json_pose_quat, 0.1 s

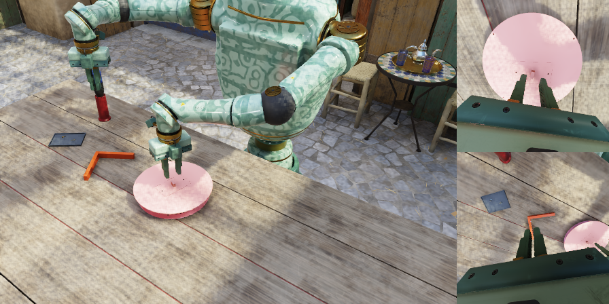R 437 -406 252, 0 0 -100, -61 79 0, 7. L 473 -71 88, 1 -1 -100, -91 41 -1, 27. Base. Camera 1130 576 836, -66 -45 -60, -57 82 1
{"right": {"position": [0.437, -0.406, 0.252], "rotation": [0.002, -0.320, 0.947, 0.001], "gripper": 0.007}, "left": {"position": [0.473, -0.071, 0.088], "rotation": [0.002, -0.545, 0.838, -0.004], "gripper": 0.027}, "base": [0.000, 0.000, 0.000]}

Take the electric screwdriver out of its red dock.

{"right": {"rotation": [0.002, -0.320, 0.947, 0.000], "gripper": 0.008}, "left": {"position": [0.470, -0.073, 0.113], "rotation": [0.002, -0.627, 0.779, -0.004], "gripper": 0.044}}
